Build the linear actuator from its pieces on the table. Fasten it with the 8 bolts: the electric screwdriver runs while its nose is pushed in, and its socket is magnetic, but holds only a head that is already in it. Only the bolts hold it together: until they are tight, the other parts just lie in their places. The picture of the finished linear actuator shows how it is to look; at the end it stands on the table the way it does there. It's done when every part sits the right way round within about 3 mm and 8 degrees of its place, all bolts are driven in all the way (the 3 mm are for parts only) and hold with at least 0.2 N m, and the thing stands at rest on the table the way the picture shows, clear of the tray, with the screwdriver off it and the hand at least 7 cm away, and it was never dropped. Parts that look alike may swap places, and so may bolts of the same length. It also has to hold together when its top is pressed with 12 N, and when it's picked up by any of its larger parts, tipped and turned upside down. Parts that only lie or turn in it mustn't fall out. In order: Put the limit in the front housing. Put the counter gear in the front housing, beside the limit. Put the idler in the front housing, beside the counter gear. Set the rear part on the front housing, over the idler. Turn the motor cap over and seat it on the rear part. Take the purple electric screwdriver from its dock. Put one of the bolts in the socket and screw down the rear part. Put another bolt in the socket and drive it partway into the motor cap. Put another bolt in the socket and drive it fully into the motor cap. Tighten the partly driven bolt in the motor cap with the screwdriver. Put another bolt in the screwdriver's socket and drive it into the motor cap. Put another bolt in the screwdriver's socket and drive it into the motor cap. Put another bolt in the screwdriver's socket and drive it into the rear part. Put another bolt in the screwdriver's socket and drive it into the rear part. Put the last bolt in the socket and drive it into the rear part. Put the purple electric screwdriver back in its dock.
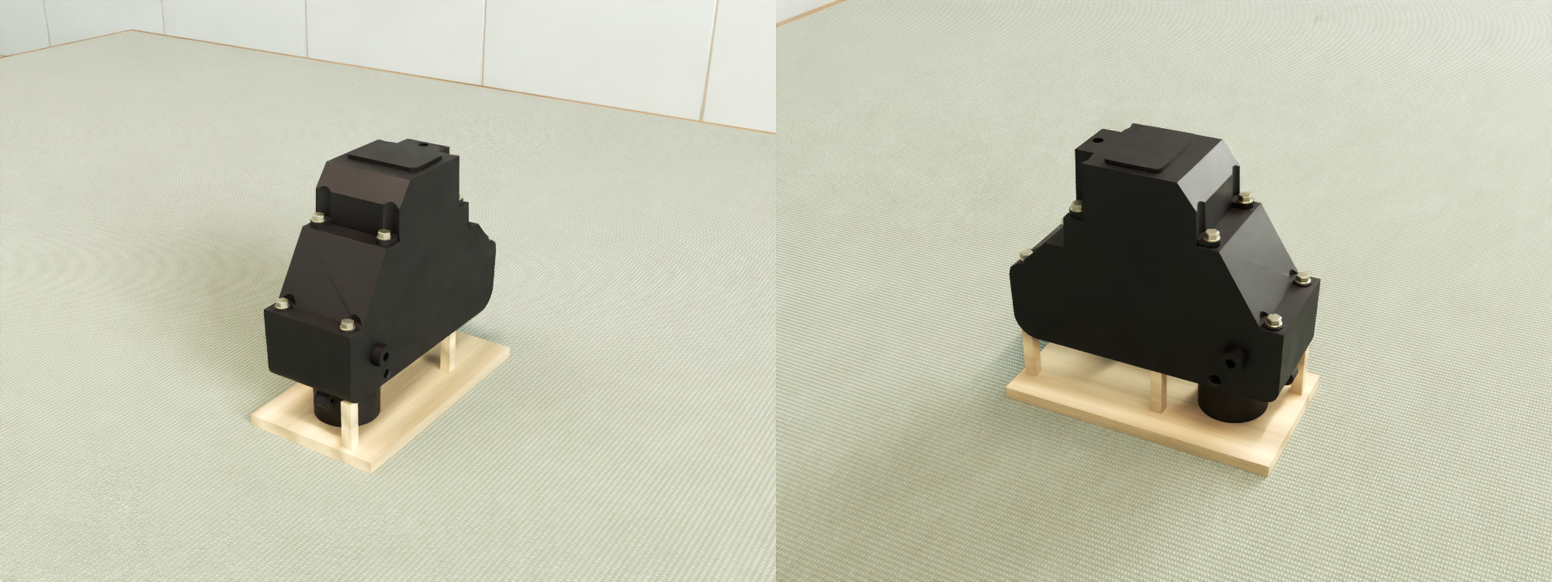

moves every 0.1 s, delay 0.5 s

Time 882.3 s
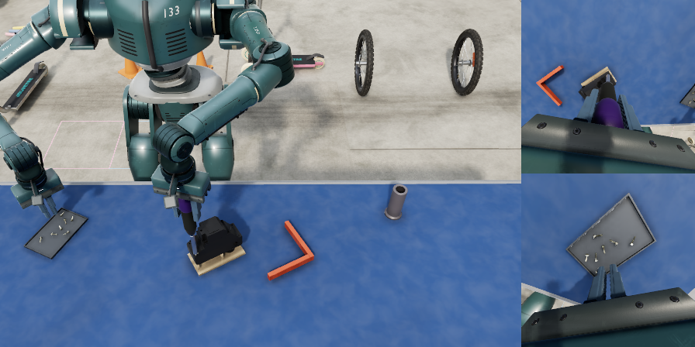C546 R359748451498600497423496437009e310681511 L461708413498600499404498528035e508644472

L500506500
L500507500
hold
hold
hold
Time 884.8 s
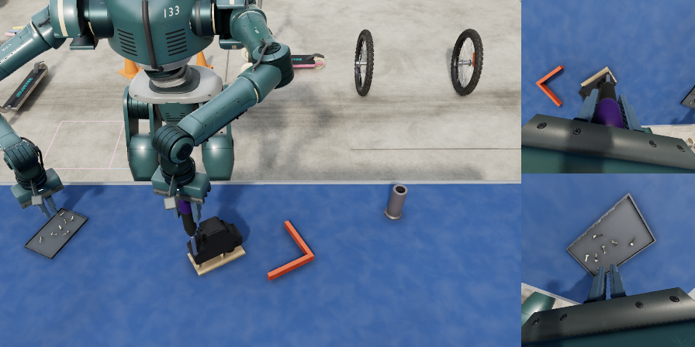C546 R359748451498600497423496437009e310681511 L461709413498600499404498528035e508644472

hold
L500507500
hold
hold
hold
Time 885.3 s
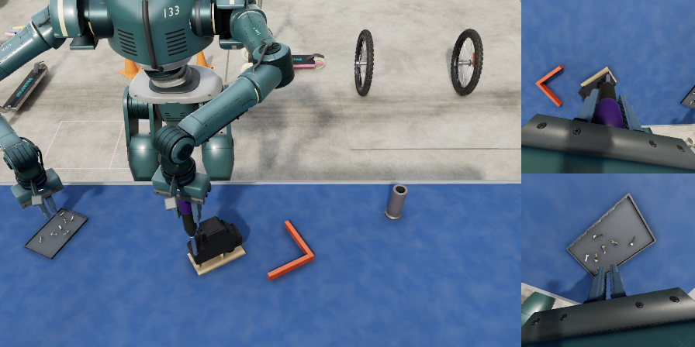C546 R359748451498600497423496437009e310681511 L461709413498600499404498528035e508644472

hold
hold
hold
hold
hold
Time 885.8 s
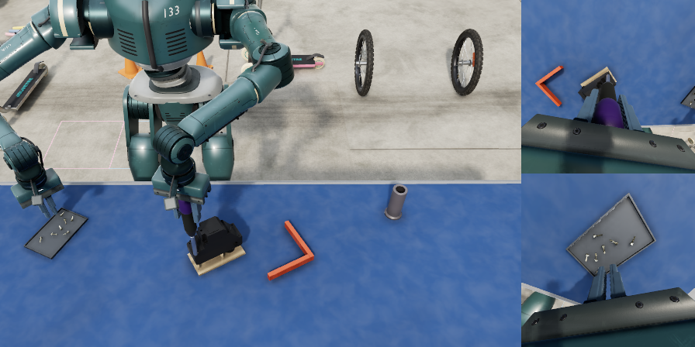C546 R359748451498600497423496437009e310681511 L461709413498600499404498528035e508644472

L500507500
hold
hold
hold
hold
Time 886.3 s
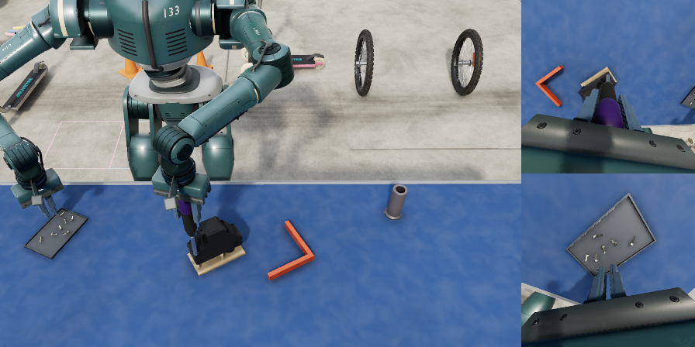C546 R359748451498600497423496437009e310681511 L461709413498600499404498528035e508644472

hold
hold
hold
L500507500501501500500
hold
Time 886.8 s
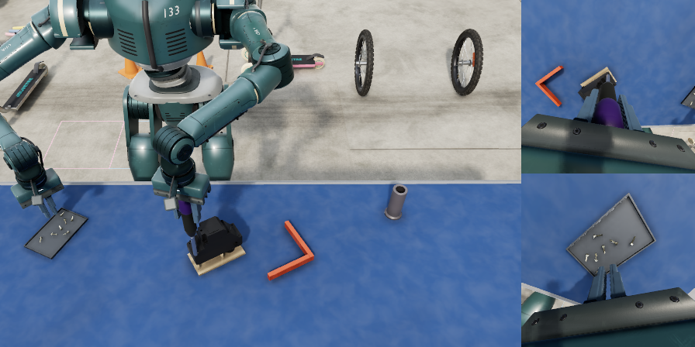C546 R359748451498600497423496437009e310681511 L461709413498600499404498528035e508644472

hold
hold
hold
hold
hold
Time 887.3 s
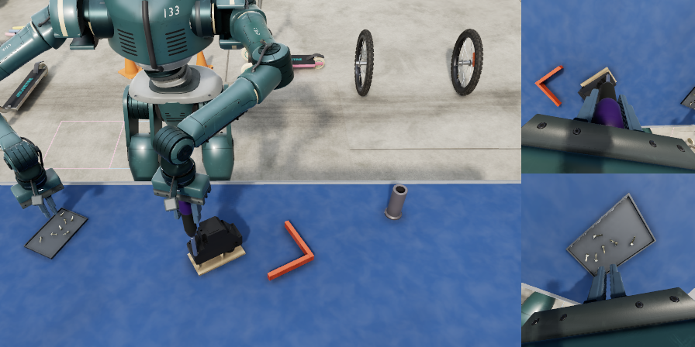C546 R359748451498600497423496437009e310681511 L461709413498600499404498528035e508644471

hold
hold
hold
hold
hold
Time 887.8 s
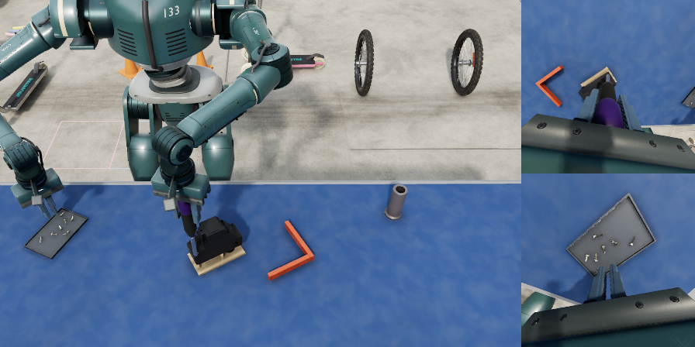C546 R359748451498600497423496437009e310681511 L461709413498600499404498529035e507644471

hold
hold
hold
hold
hold
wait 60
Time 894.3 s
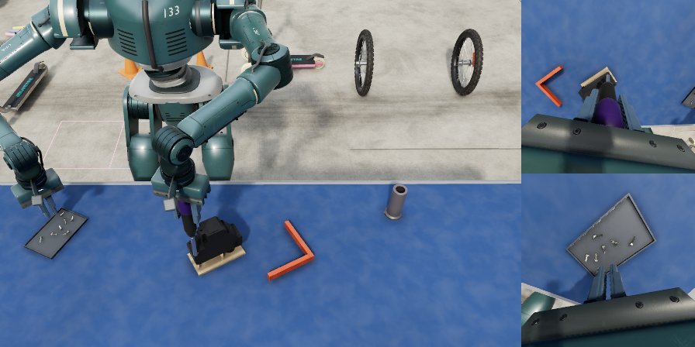C546 R359748451498600497423496437009e310681511 L461709413498600499404498529035e507644471

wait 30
R501502498
R502505497
R505509494500501500500
R507513491500502500500
R508513491500502500500
R507512493
R505511496500501500500
R502509499
R500506500
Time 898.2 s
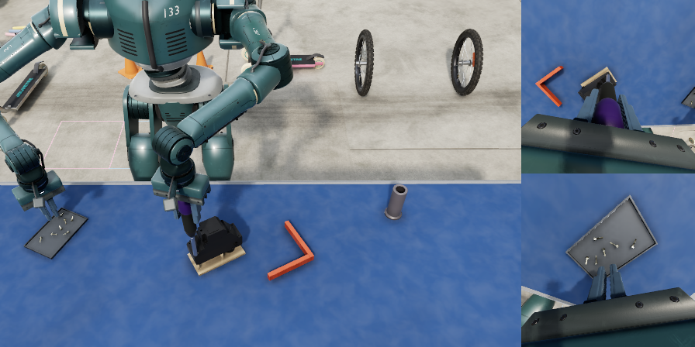C546 R360750449498600497422496437009e311682510 L461709413498600499404498529035e507644471

R500504499
hold
hold
R500501500500500500497
hold
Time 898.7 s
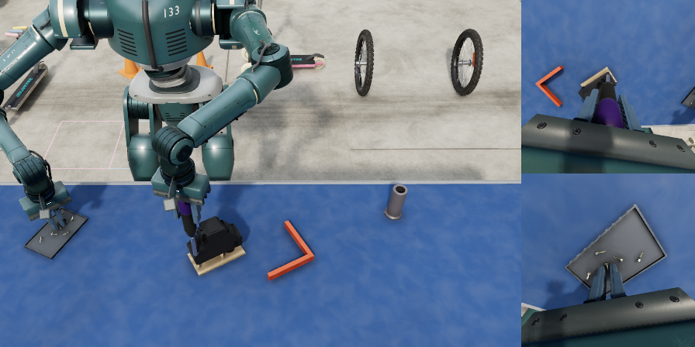C546 R363756447498600497421497439009e315686507 L461709413498600499404498529035e507644471

R500501500500500500497
hold
hold
R500501500500500500497
hold
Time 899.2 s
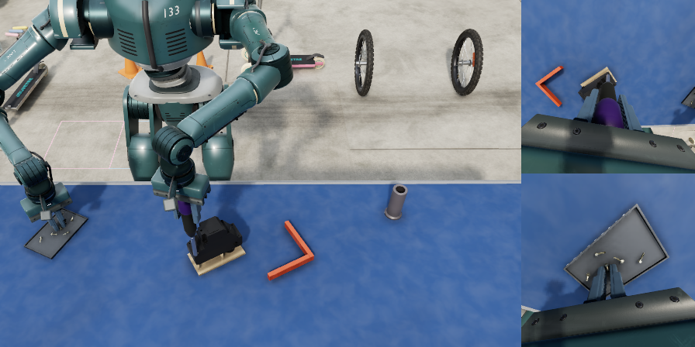C546 R363757446498600497421496439006e315686507 L461709413498600499404498529035e507644471

hold
hold
hold
hold
R500501499
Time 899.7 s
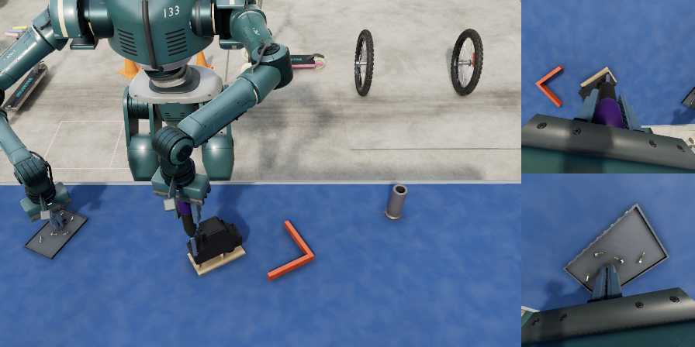C546 R363757447498600497421496439002e315686507 L461709413498600499404498529035e507644471

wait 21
R500498499 L501500501500499500500
R499492499 L501485501500496500500
R499487500 L501479501501495500500
R499485500 L500485501500497500500
R499487499 L499494501
R500494499501500500500
R500499500
hold
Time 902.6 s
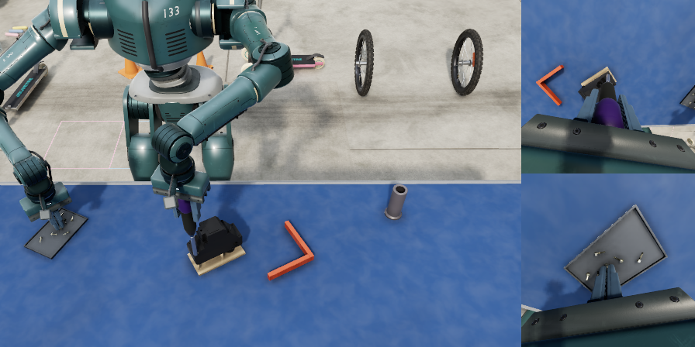C546 R362756446498600497421496439002e314685507 L461707413498600499404498526035e508643472

hold
L500499500
hold
hold
hold
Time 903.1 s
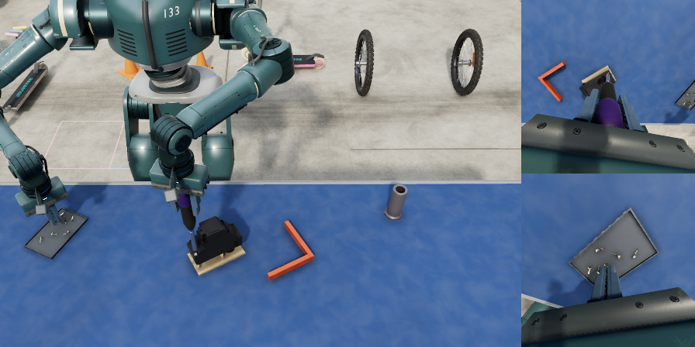C546 R362751446498600497421497439002e314683507 L461704414498600499403498524035e508641472

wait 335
L500498500
R501499500 L500497500
R502498500499499498500 L498495501
R505497500496498495500 L492491504500499500500
R508496501494496492500 L484488509500497500500
R512495501492495488500 L473490515500496500500
R515496500491495486500 L464493519501494500500
R516496500490494485500 L459493522501494500500
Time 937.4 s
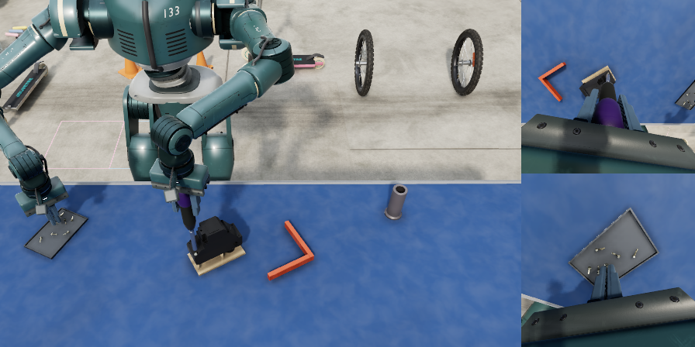C546 R362751446498600497421497439002e314683507 L461703413498600499403498524035e508641472

R515495501490494485500 L458492523500494500500
R515494502490494485500 L458492524500493500500
R515493501490494485500 L458492524500493500500
R514492501490494485500 L459493523500494501500
R513490502490493485500 L460494523500494501500
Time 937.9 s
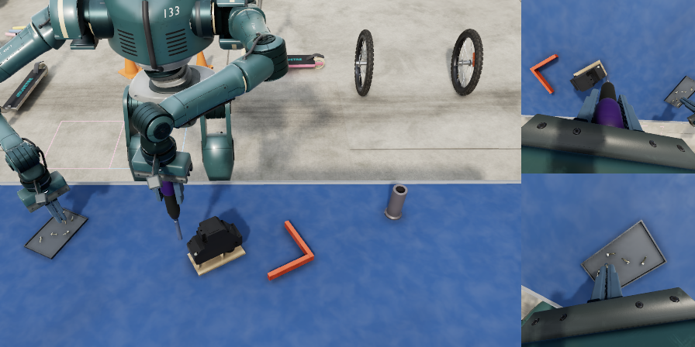C546 R368748446515598486425502434002e309682513 L450699420498600499402498517035e504639471

R514489502490494486500 L460495524500493500500
R515489502490494485500 L459496525500493500500
R515488502491493485500 L458496525500494500500
R514488502490493485500 L457495524500494500500
R514490502490494485500 L462495522500494500500
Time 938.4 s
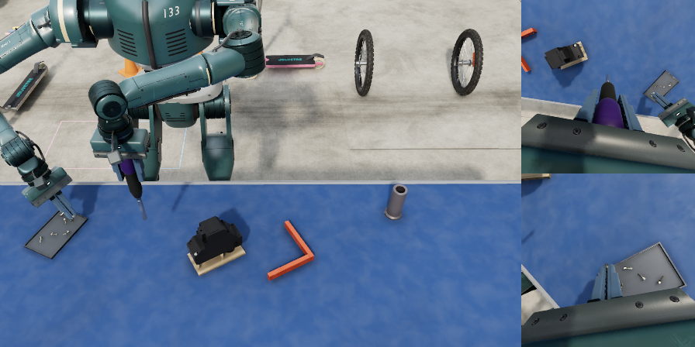C546 R375744447541587473434508425002e305681522 L429696431498600499400498506035e491635470

R514493502490494485500 L468496519500495500500
R515496502490494486500 L480497512500497501500
R514498503490494486500 L490498505500498501500
R514499503490494485500 L497498501
R514500503490494485500
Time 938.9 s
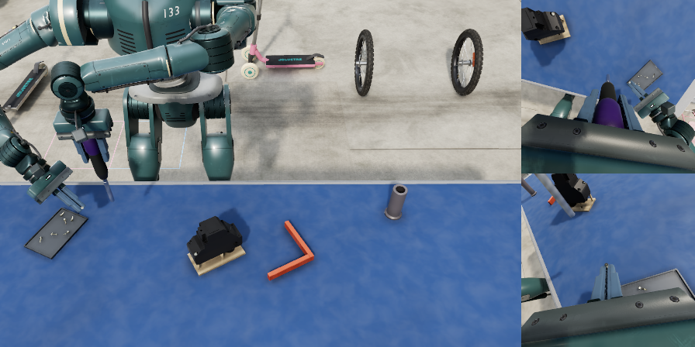C546 R383736449569563465448509415002e303681528 L404693446498600499400498493035e473633472

R513500503490494487500
R511500503491495489500
R507500502495497492500
R504500501498498496500
R501500501499499499500
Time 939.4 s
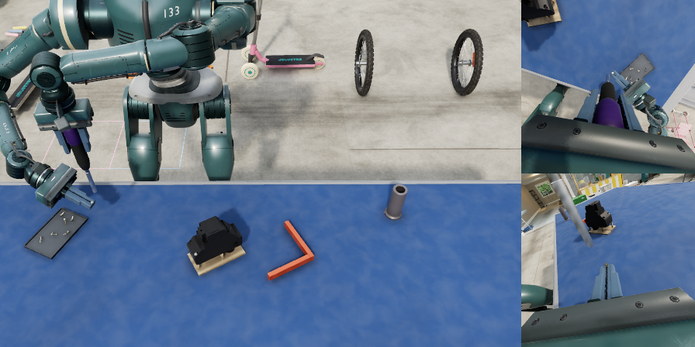C546 R390734451587535464460506409002e308694533 L395692452497600499401497487035e465633474

hold
R500500500
hold
hold
hold
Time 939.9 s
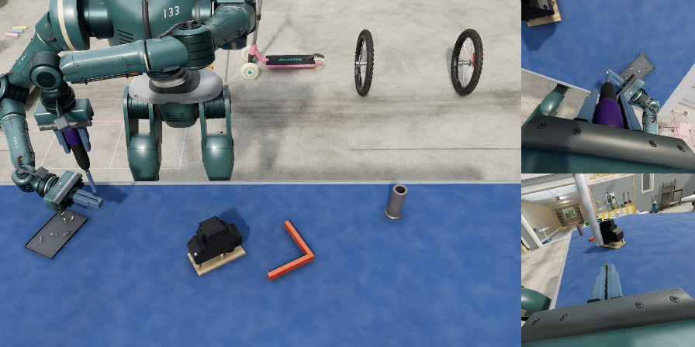C546 R394734453594514468467501406002e316704535 L394692452497600499401497487035e465633474

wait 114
L500500500
L500502500
L501506501
L501511500
L501513499
L500512499
L500510500
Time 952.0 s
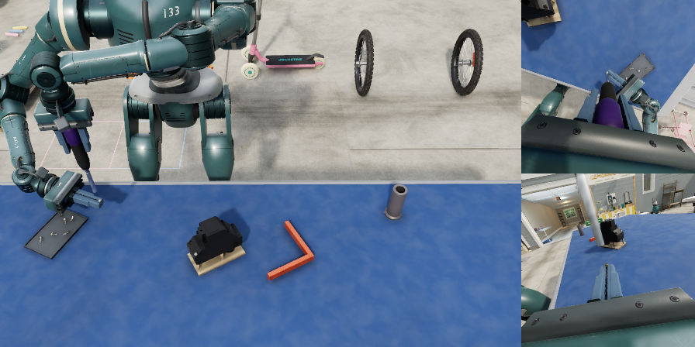C546 R394734453594514468467500405002e316705535 L395693452497600499401497487035e465633474

L501507500
R500499500 L501505500
L500502500
L500500501500501500500
L500500501500505500500
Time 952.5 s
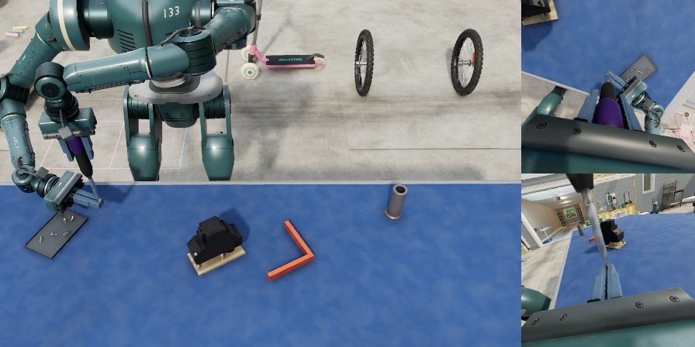C546 R394734453594514468467500405002e316705535 L395698452497600499401497487035e465636473

L500500501500512500500
L499501501500523500500
L499501501500533500500
L499501501500537500500
L500501500500538500500
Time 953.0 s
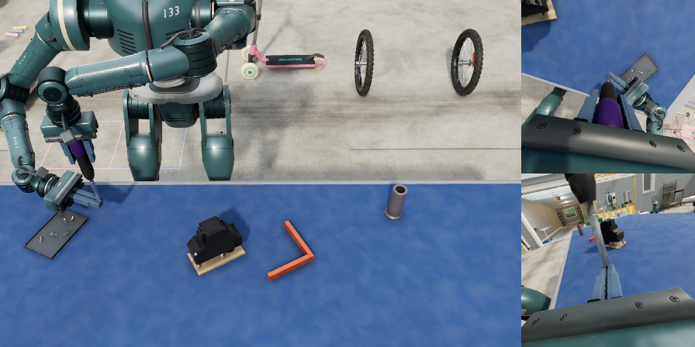C546 R394734453594514468467500405002e316704535 L395701452498600498401497488035e466637473

L500501500500538500500
L500501500500537500500
L500501500500537500500
L500500500500533500500
L500500501500523500500
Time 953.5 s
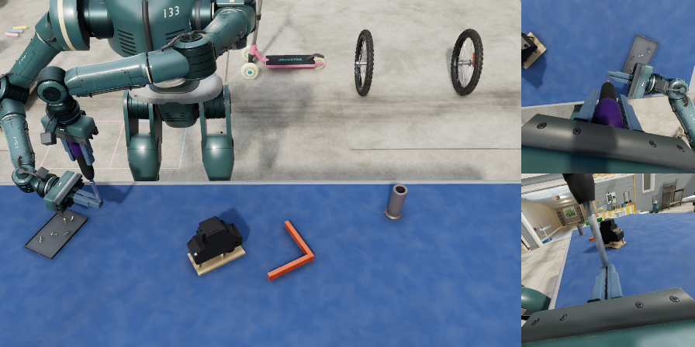C546 R394734453593515468467500406002e316704535 L394701452497600500409498541035e466639473

L500500501500511500500
L500501500500496500500
L500501500500488500500
L500501500500491500500
hold
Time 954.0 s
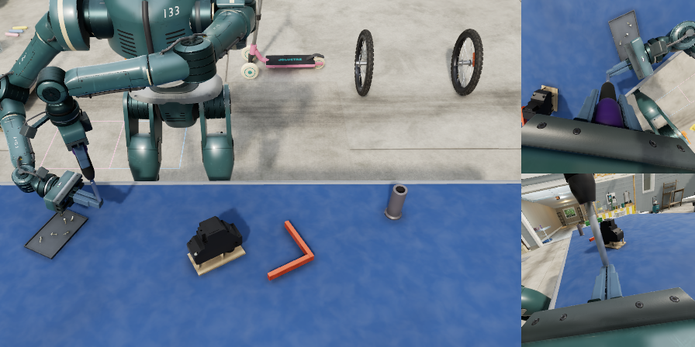C546 R394734453594514468467500406001e316704535 L393701451499600502452498588035e465640472

hold
hold
hold
hold
hold
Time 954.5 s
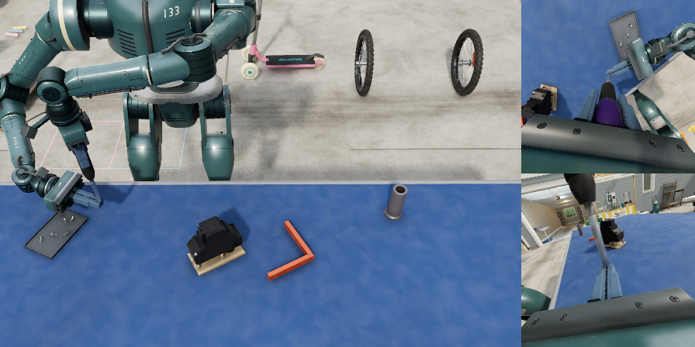C546 R394734453594514468467500406001e316704535 L393701451499600501447498585035e465640472

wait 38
L500500500
L500499501
L499499501
hold
L499500500
L500500500500499501500
L500501500500495501500
L500500500500488500500
L500500499500476500500
L500500499500467501500
L501499499500463501500
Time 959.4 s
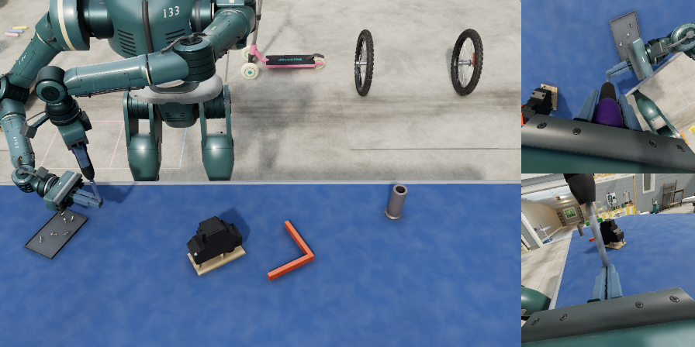C546 R394733453594514468467500405002e316704535 L393701451499600501447498585035e465640472

L501499500500463500500
L500498500500462500500
L500498500500462500500
L501498501500463500500
L501499501500467500500
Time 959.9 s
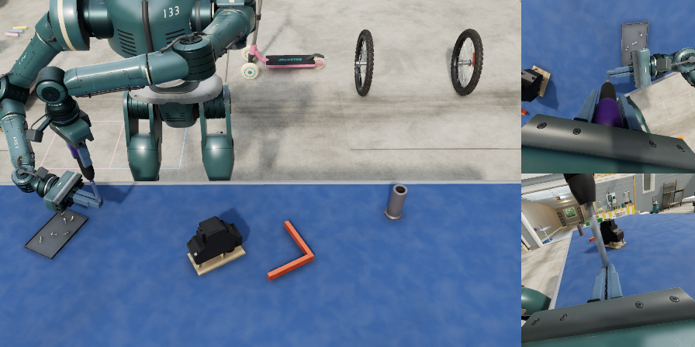C546 R394734453594514468467500405002e316704535 L394701451498600501422498562035e465640473

L501499500500477500500
L500499500500489500500
L500500500500504500500
L500500500500512500500
L500499500500508500500
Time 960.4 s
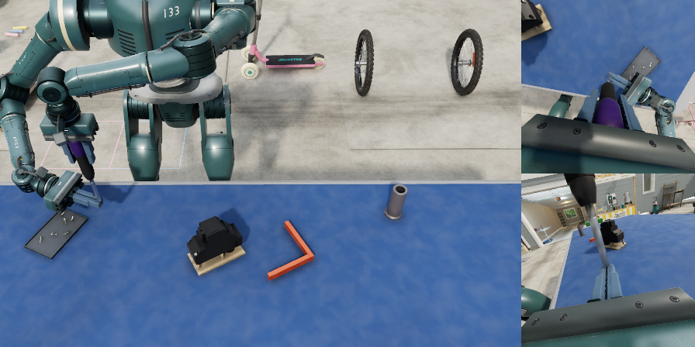C546 R394733453594514468467500405001e316704535 L395701452498600499400498503035e465638473

L500499500
L500499500500501500500
hold
hold
hold
